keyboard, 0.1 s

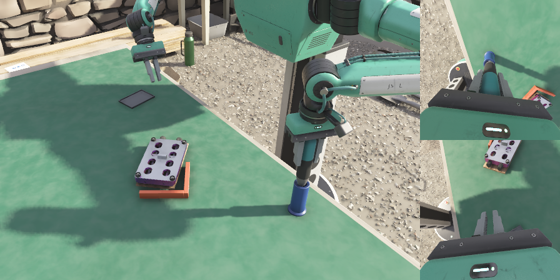R -189 648 1242, 28 77 -58, -90 0 -43, 14. L 228 589 725, 0 100 1, -97 1 -25, 34. Base. Camera 1527, 0 59 80, 100 0 0

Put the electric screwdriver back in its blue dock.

L> d1 f3 x9
